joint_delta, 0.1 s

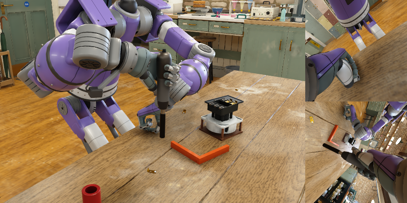R joints 73 65 -11 77 123 -83 -142, 573 -376 1042, 87 35 -36, -42 90 -15, 0, tips 65 96 79, 21 36 80, 5 32 72, -11 30 66. L joints 98 -6 -92 76 104 -88 -96, 312 -143 755, -1 -1 -100, 100 5 -1, 0, tips 18 -40 105, 19 -54 106, 7 -45 63, -10 -42 56. Torso joints 350. Base. Camera 883 -948 1254, -53 77 -36, 82 57 0

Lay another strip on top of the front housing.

R502501499501499499503500t499500501i500500498m500501497r500502497 L508504509511505494510500t501497499i500503499m500500500r500500500
